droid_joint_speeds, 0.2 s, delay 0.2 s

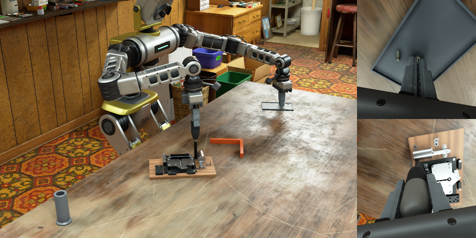R joints 79 60 -69 104 -93 99 3, 444 -285 166, 5 4 -100, 64 -77 0, 32. L joints 64 53 -69 68 -106 83 -118, 515 412 17, 3 3 -100, -76 65 0, 2. Torso joints 347. Base. Camera 1278 -1694 853, -50 78 -38, 84 53 -2

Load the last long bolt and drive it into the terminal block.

[0.02, -0.02, 0.00, 0.00, -0.01, 0.03, -0.06, 1.00, 0.02, 0.02, 0.01, 0.03, 0.01, 0.03, 0.01, 1.00, 0.000, 0.000, 0.000, 0.00]
